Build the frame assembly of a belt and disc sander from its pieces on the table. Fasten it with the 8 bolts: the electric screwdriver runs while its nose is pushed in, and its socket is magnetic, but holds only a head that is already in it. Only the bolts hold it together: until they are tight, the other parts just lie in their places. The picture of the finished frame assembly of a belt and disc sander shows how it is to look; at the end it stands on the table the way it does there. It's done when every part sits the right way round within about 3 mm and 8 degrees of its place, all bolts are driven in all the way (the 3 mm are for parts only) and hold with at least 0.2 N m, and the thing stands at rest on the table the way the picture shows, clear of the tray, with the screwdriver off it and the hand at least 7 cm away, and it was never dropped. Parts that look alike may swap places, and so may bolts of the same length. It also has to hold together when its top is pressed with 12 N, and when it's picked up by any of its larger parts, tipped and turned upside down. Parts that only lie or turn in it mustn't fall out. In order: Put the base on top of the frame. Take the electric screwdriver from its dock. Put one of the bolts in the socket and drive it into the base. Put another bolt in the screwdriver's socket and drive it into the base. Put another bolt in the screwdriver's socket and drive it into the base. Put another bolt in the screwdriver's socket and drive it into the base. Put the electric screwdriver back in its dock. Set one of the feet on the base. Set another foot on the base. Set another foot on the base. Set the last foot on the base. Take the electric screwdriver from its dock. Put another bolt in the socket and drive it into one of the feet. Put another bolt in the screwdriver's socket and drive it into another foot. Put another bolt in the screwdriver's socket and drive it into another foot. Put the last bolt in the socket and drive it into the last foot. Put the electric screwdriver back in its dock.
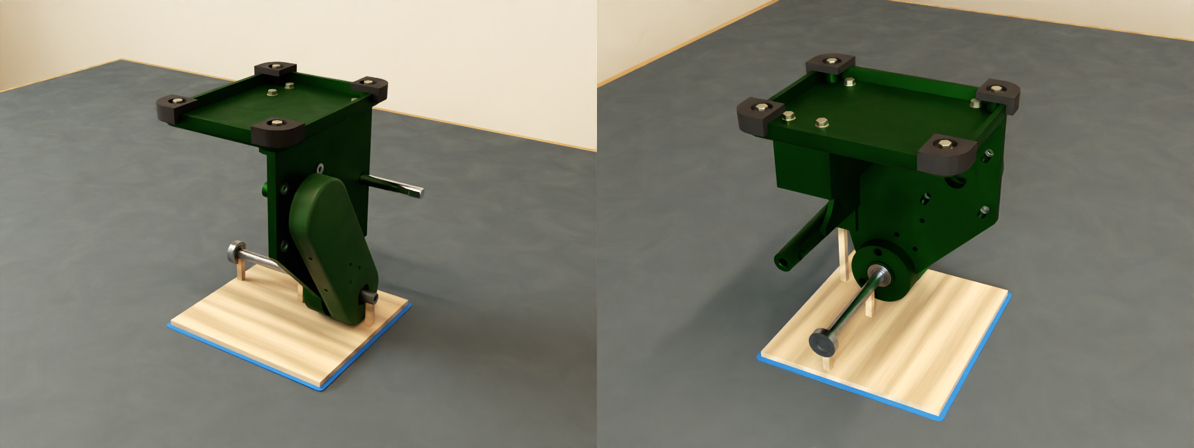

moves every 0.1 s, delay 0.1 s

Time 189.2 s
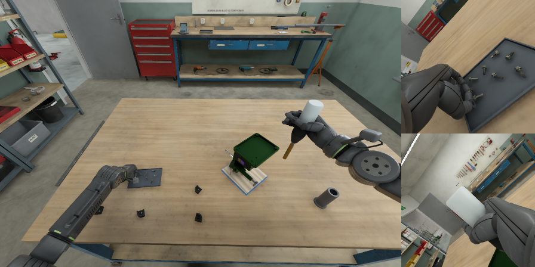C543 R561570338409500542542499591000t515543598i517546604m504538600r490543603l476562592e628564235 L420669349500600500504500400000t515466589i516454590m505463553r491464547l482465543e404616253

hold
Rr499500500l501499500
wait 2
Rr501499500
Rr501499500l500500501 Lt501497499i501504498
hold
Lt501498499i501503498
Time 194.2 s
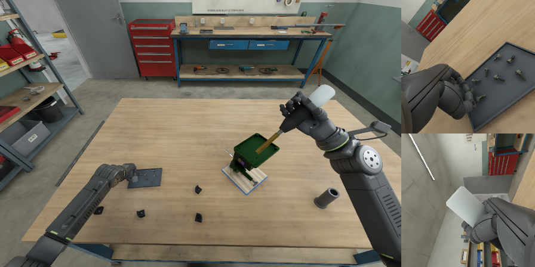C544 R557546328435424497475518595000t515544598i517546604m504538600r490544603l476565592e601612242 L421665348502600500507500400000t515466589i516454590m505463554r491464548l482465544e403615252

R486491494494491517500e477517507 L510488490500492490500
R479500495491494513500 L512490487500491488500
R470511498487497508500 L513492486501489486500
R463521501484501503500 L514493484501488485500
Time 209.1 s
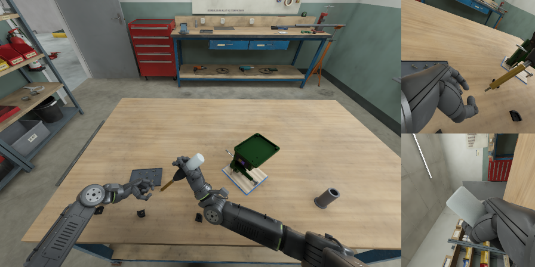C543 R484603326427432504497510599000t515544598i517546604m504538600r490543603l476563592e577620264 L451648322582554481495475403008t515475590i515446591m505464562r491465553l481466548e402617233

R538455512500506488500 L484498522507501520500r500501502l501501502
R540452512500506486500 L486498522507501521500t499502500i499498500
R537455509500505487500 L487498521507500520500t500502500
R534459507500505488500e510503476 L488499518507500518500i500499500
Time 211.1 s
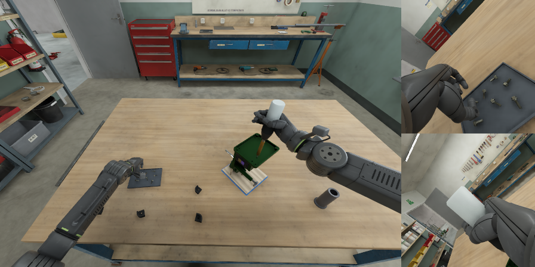C544 R542575345406498534534499594000t515544598i517546604m504538600r490543603l476563592e624572253 L428661354500600509501509400012t514478590i514443591m505463562r492466555l482468550e406617255

hold
R500499499
hold
hold
R500499498500500499500
hold
hold
hold
Rl501499500
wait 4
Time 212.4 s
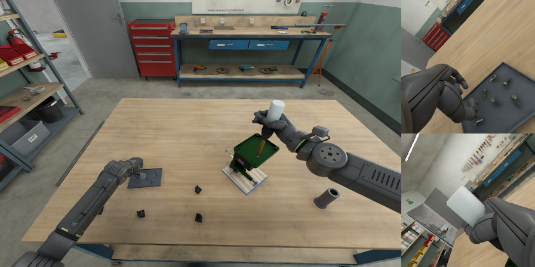C544 R542575345406498534534499594000t515544598i517546604m504538600r490543603l477562592e624572253 L428661354499600509501509400012t514478590i514443591m505463562r492466555l482468550e406617255

Rl499500500
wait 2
Rl500499500
Rl501499500 L500500499
L502504498500498500500
L505509497500495499500
L507514495500493499500
L508516495500492499500
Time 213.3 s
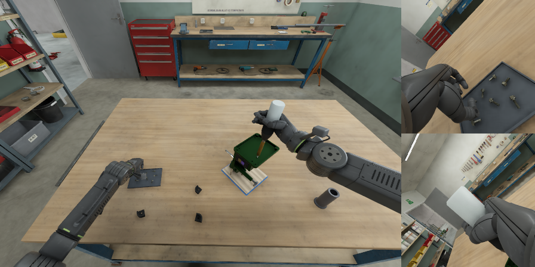C544 R542575345406498534534499594000t515544598i517546604m504538600r490543603l477562592e624572253 L429663353500600509504509400012t514478590i514443591m505463562r492466555l482468550e409618254

L506515495501493500500
L504512496
L502507498
Rl499500500 L502504501
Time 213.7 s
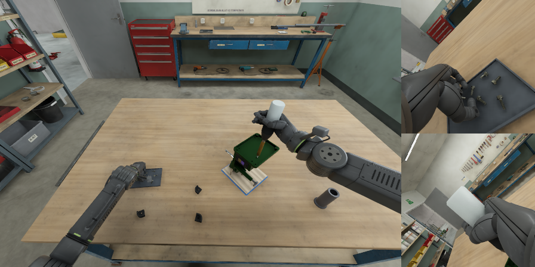C544 R542575345406498534534499594000t515544598i517546604m504538600r490543603l477562592e624572253 L431668352499600509511509401012t514478590i514443591m505463562r492466555l482468550e412621253

L502501502
L503501503
Rl501499500 L502501503
hold
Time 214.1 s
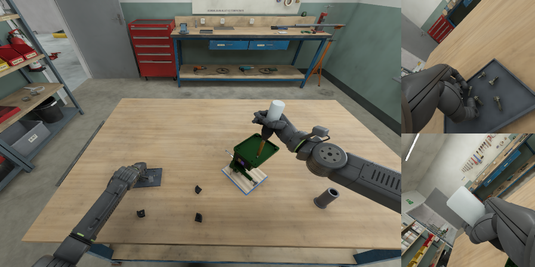C543 R542575345406498534534499594000t515544598i517546604m504538600r490543603l476562592e624572253 L432668353499600509512509401012t514478590i514443591m505463562r492466555l482468550e413621254

R500499499 Lt501501501
hold
hold
Rl499500500
hold
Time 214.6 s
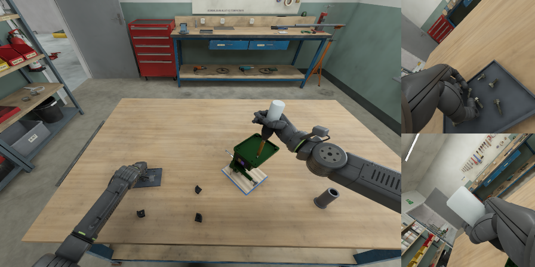C543 R542575345406498534534499594000t515544598i517546604m504538600r490543603l476562592e624572253 L432668354499600509512509401012t514478590i514443591m505463562r492466555l482468550e413621255

Lt501501502
Rl501499500 Lt501499501i500501500
Lt501496501i501505500
hold
Lt500498499i500502499l500500499
Lt500496498i500503498m500500498r500500498l500500498
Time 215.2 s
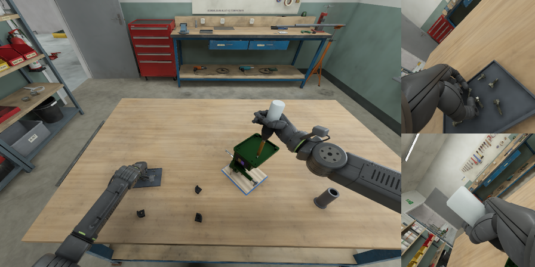C543 R542575345406498534534499594000t515544598i517546604m504538600r490543603l477562592e624572253 L432668354499600509512509401007t514475590i515447591m505463562r492466555l482468550e413621255

Rl499500500 Lt501494498i501505498m500500497l501500498
Lr500500497l501500498
Lt501496499m500500497l501500498
Rl501499500 Lt500497499i500503499m500500497r500500498
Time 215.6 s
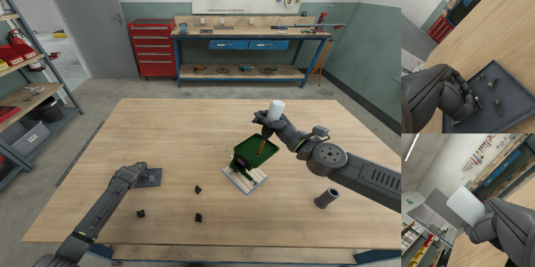C544 R542575345406498534534499594000t515544598i517546604m504538600r490543603l476562592e624572253 L432669354499600509512509401000t515469588i516452589m506463559r492466553l483467548e414621254

L500500499t500498500i500501500r500500498l500500498
L499501499t500501501i500500501m500500497r500500498l500500498
Lt499505503i499495503m500500502r500500502l500500501
Rl500500501 L499501499m500500505l500500502
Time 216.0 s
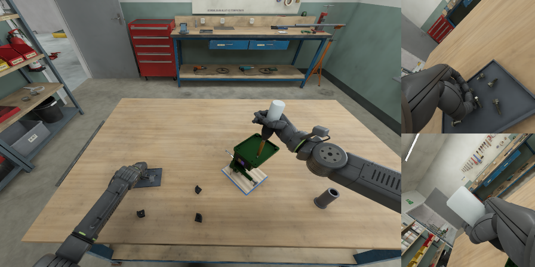C544 R542575345406498534534499594000t515544598i517546604m504538600r490543603l476561592e624572253 L432669354499600510512510401000t515468588i516453589m506463556r492466551l483467546e414621254

L500499499t499506503m500500506
Lt499506503i499497501r500500502l500500501
R499499499l500501500 Lt500506503r500500502l500500502
Rl500502500 L499501499t500506502
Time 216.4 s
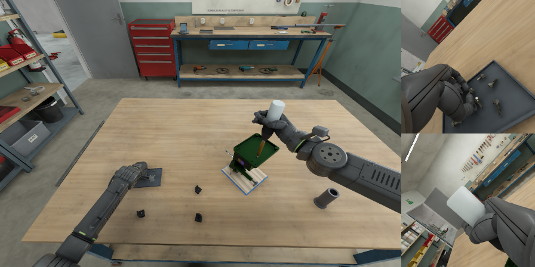C543 R542575345406498534534499594000t515544598i517546604m504538600r490543603l476562593e624572253 L432669354499600510512510401003t514471590i515448592m506464562r492467554l482467548e414621255

Li500501500
Rl500502500 Li500501500
Rr499500500
hold
Ri499473483
Rr501500500
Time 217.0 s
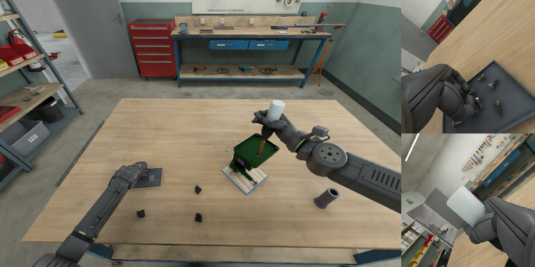C543 R542575345406498534534499594000t515544598i517546604m504538600r490544603l476566592e624572253 L432669354499600509512510401005t514473590i515448592m506463562r492466555l482467550e414621255

Rr501500500
Rr501499500
Rr500498499 Lt500500502i500501500
Ri499473484 Lt501500500i500503499
Rr500499500 Lt500497499i501505497m500500498r500499498l500499498
L499502499t501495498i502507497m500500497r500500497l501500498
Lt500497499i501504498l501500498
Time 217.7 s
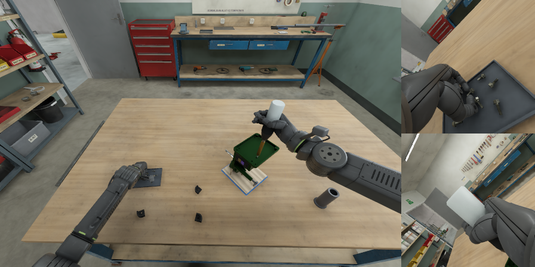C543 R542575345406498534534499594000t515544598i517546604m504538600r489543603l476566592e624572253 L432669354499600509512509401002t515472589i515452590m506463561r492466554l482467549e414621255

Rr500501500 Lt500496499i500504499m500500497r500500498l501500498
L500500499t500497500i500503500r500500498l500500498
Rr500499500 Lt500499501i500501501m500500497r500500498l500500498
Rr501497499 L500501499t500498500i500502500r500500498
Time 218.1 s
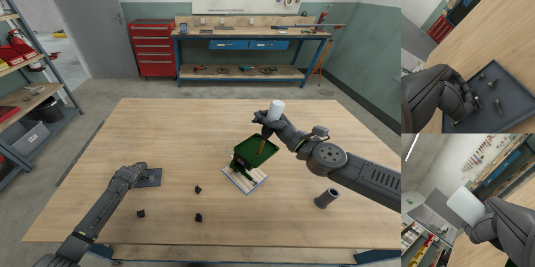C544 R542575345406498534534499594000t515544598i517546604m504538600r489544604l476566592e624572253 L432669354499600509512510401000t515468588i516455590m506463557r492466551l483467546e414621254

Lt501497500i501504499m500500498r500499498l500499499
Rr500499500 Li501503499m500500498l500499499
Rl501500500 Lt500499500i500502499m500499498
Lt501497499i500503498r500499499l500499499
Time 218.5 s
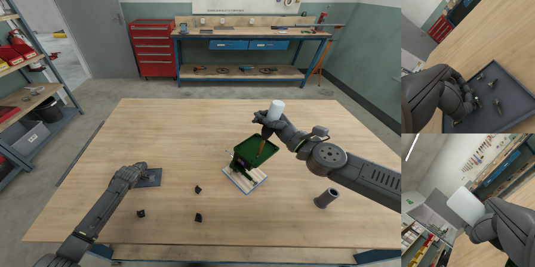C543 R542575345406498534534499594000t515544598i517546604m504538600r490543604l476566592e624572253 L432669354499600510512510401000t515468589i517456590m506463555r492466549l482466545e414621255

Rr500501500 Lt501496499i500505498
Li501505498m500500499r500499498l500499499
Rr500500499l499500500
Rr500497498 Lt501495499
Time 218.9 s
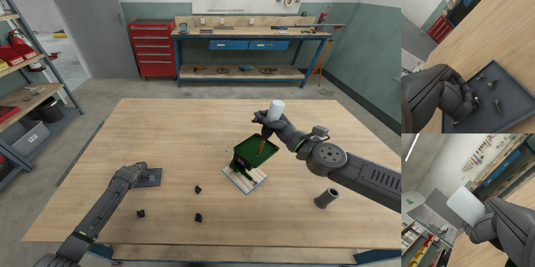C543 R542575345406498534534499594000t515544598i517546604m504538600r490545604l477566592e624572253 L432669354499600510512510401000t515467589i516456590m506463553r492465548l482465544e414621255

Rr501495498 Ll500500499
Rr501497499l500499500 Lr499499499
Rr500499500l501499500 Li501505497
Rr500501501 Le517509496
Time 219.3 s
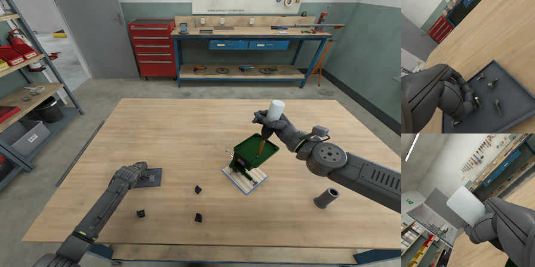C543 R542575345406498534534499594000t515544598i517546604m504538600r490542602l476566592e624572253 L432669354499600510512510401000t515467589i516456591m506463553r492464547l482465543e414621255

Rl501499500 Lt500498499i500503498
Rl500499500 Lt500499500i500501500r501500500
Lt500501500i499499500
Lt500502500i500498500
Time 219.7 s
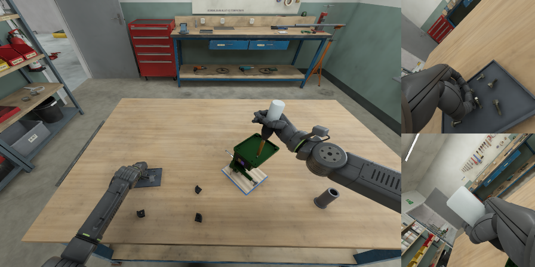C543 R542575345406498534534499594000t515544598i517546604m504538600r490543604l476565592e624572253 L432669354499600510512510401000t514467589i516456590m506463553r492464547l482465543e418623254

Lt501503500i500497500
Lt500504501i500497501
Lt500504501i500497501
Lt500504502i499497501
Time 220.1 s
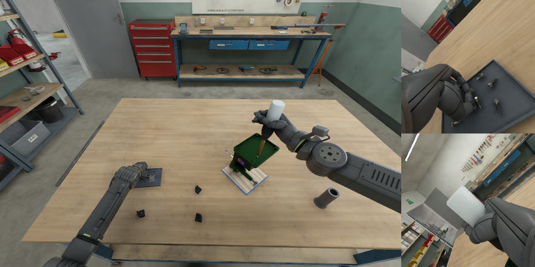C543 R542575345406498534534499594000t515544598i517546604m504538600r490543604l476565592e624572253 L432669354499600510512510401000t515469588i516453590m506463553r492464547l482465543e418623253

Lt500504502
Lt500504502i499497501
Rr500499499 L499501499t500504502i500498501
Lt500504502
Rr500498499 Lt500504502
hold
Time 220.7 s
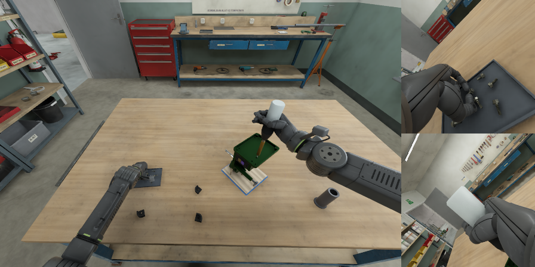C543 R542575345406498534534499594000t515544598i517546604m504538600r490542603l476565592e624572253 L432669354499600509512509401002t514471588i516451590m506463553r492464547l482465543e418623253

Rr500499500
Lt500504503
Li500500501
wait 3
L499501498
hold
hold
Li499499500m499501509r499503509l501502508
Lt501499501i500502499r499502508l501502507
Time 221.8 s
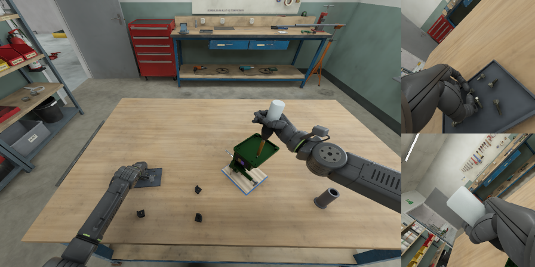C543 R542575345406498534534499594000t515544598i517546604m504538600r490543603l476565592e624572253 L432669354499600509512509401003t515472589i516451591m506463553r492464547l482465543e418623253

Lt500497499i500504498m500500505r499501504l500501504
Lt501495499i501506498m500500498r500500498l500500498
Li501505498m500500497r500500498l500500498
Lt501496500i501504499m500500497r500500498l501500498
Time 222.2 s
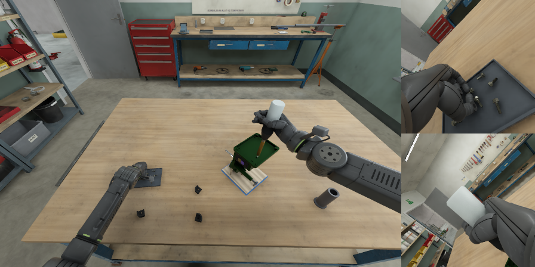C543 R542575345406498534534499594000t515544598i517546604m504538600r490543603l476565592e624572253 L432669354499600509512509401000t515468588i516455590m505464559r491466552l482467547e418623253

Lt500497500i500504499m500500497r500500498l501499498
Lt500496499
L499500499t500496499i500505498m500500497r500500498l500500498
R499499499 Lt500495499i501505498r500499498l500500498
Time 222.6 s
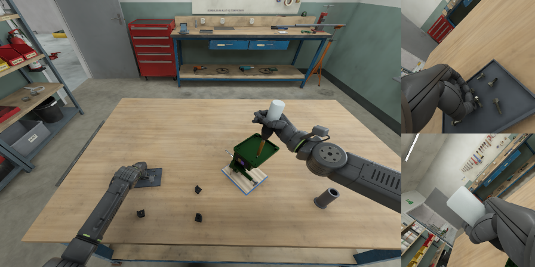C543 R542575345406498534534499594000t515544598i517546604m504538600r490543603l476565592e624572253 L432669354499600509512510401000t515468589i516455590m505464555r492466550l483466545e418623253

Lm500499498
Lt500498500i500502499
Lt501500500i500501500m500500501r500501500
Lt500501501i500499501m500500509r500501507l500501507
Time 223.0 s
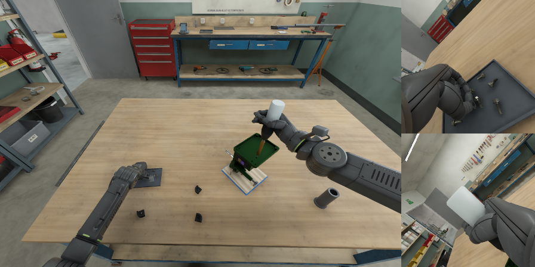C543 R542575345406498534534499594000t515544598i517546604m504538600r490543603l476565592e624572253 L432669354499600510512510401000t515467589i516455591m505463553r492465548l482466543e418623253

L499501499t500498500i500502500m500501508r500501506l500501506
Lt500496499i500504498m500500504r500500503l500500503
Li501505498m500500498r500500498l500499498
Lt501495498i501505497
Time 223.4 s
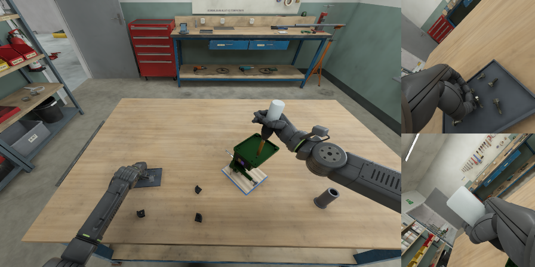C543 R542575345406498534534499594000t515544598i517546604m504538600r490543603l476565592e624572253 L432669354499600510512510401000t515467589i516455591m505464560r492466553l482467548e417623253

Lt501495498i501506497m500500497r500500498
Lm500500497r500500498l500499498
Lr500500498
Lm500500497r500500498
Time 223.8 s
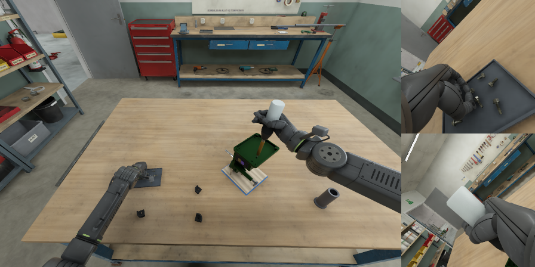C543 R542575345406498534534499594000t515544598i517546604m504538600r490543603l476565592e624572253 L432669354499600510512510401000t515467589i516456591m505464556r492466550l482466545e417623253

Lr500499498l500499498
hold
Lm500499499
Lm500499499r500499499l500500499
hold
Lm500499499
Lr500499499
hold
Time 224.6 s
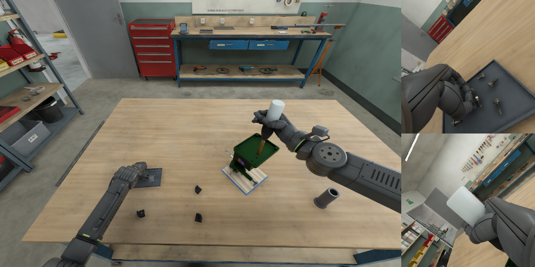C543 R542575345406498534534499594000t515544598i517546604m504538600r490543603l476565592e624572253 L432669354499600510512510401000t515467589i516456591m505462552r492464547l482465543e417623253

hold
hold
hold
hold
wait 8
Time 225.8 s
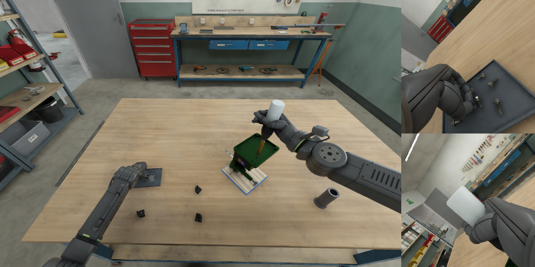C543 R542575345406498534534499594000t515544598i517546604m504538600r490543603l476565592e624572253 L432669354499600510512510401000t515467589i516456591m505462552r492464547l482465543e417623253

hold
Lt501496498i501504498
Lt500499500i500501500
L500500499t500501500i500499500
L502499499t500502500
L503499500t500502500i500498500
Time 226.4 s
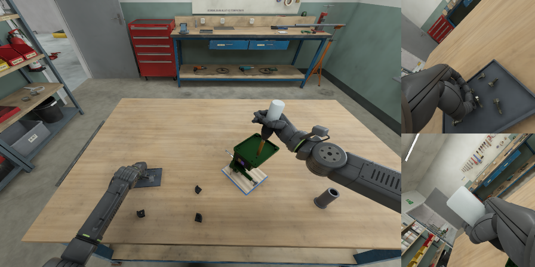C543 R542575345406498534534499594000t515544598i517546604m504538600r490543603l476565592e624572253 L432669354499600509512510401000t515468589i516455591m505462552r492464547l482465543e418623253

L503499500t500503500i499497500
Lt500503500i499497500
Lt500503500
Li500499500
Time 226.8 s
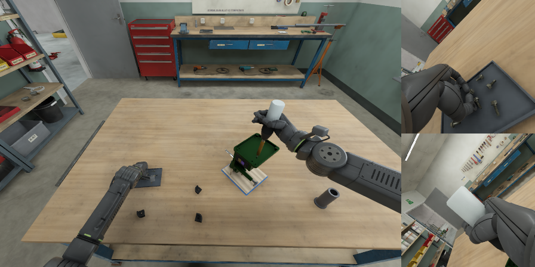C544 R542575345406498534534499594000t515544598i517546604m504538600r490543603l476565592e624571253 L433669354499600509512509401001t514471589i515452591m505462552r492464547l482465543e418623253

Li500499500
Lt500500501i500498500m500501504r500502502l500501501
Lm500500505r500502505l501502505
Lm500500505
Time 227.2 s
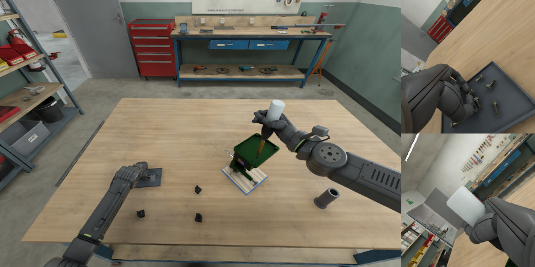C544 R542575345406498534534499594000t515544598i517546604m504538600r490543603l476565592e624572253 L433669354499600509512509401003t514472589i515450591m505463554r492465548l482466543e418623253

Lt500500501m500501503r500500503
L499500499l500500501
L499501499
hold
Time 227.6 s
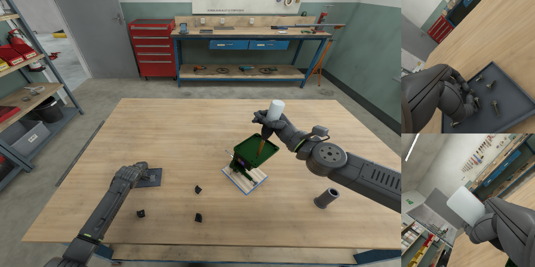C544 R542575345406498534534499594000t515544598i517546604m504538600r490543603l476565592e624572253 L433669354499600509512510401003t515472590i515450591m505463558r492466552l482467547e418623253

L499502499
hold
Lm500500504r500500504l500500503
Lt500498500i500502500m500500503r500500503l500500502
Lt500496499i500504499m500500499r500500499l500500499
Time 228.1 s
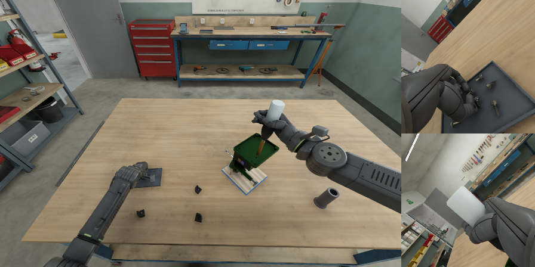C543 R542575345406498534534499594000t515544598i517546604m504538600r490543603l476565592e623572253 L433669354499600509512510401002t515471589i515450591m506464561r492466555l482467549e418623254

Lt501495498i501505498
Lt501495499i501505498l501500498
Lt501496499m500500497r500500498l501499498
L500500499i500503499r500500498
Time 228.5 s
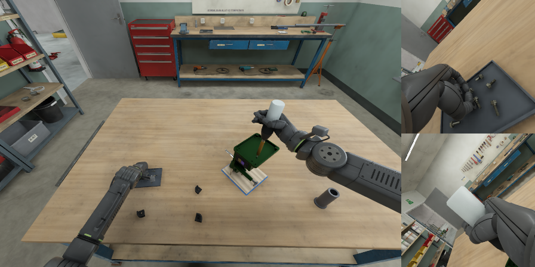C544 R542575345406498534534499594000t515544598i517546604m504538600r490543603l476565592e624572253 L433669354499600509512509401000t515467588i516454590m506464558r492466552l482467547e418623253

Lt500496499i500504499m500500497r500500498l500500498
L500501499m500500497r500500498l500500498
Lr500500498
Lt500498500i500503499m500499498
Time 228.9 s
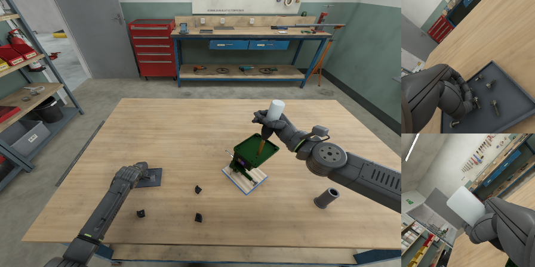C543 R542575345406498534534499594000t515544598i517546604m504538600r490543603l476565592e624572253 L433669354499600510512510401000t515466588i516454590m506464554r492466549l482466544e418624253

Lt500499501i500501500r499499499l500499499
Lt500498500i500502499m500499500
Lt501496499i501504498
Lr500499499
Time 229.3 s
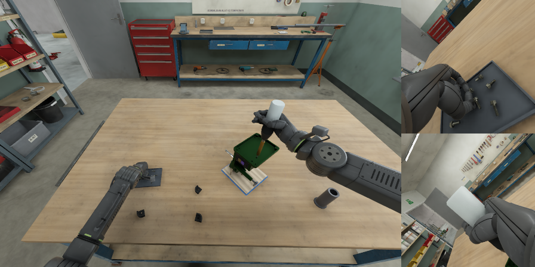C543 R542575345406498534534499594000t515544598i517546604m504538600r490543603l476565592e624572253 L433669354499600510512510401000t515466589i516454590m506463553r491465548l482465544e418624253

Li501505498
Lm500500499r500499499
Ll500499499
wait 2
Le516507498
